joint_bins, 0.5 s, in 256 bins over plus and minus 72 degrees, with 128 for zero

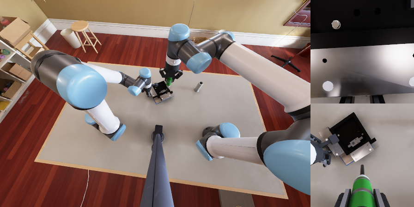R joints 40 -6 100 95 91 40, 318 -32 321, 2 0 -100, 0 -100 0, 31. L joints 25 9 135 144 90 -35, 362 131 25, 0 0 -100, -87 -50 0, 21. Camera -100 7 842, 42 5 -91, 12 -99 0

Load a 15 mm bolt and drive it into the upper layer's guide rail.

128 128 128 128 128 128 1 128 128 128 128 128 128 45
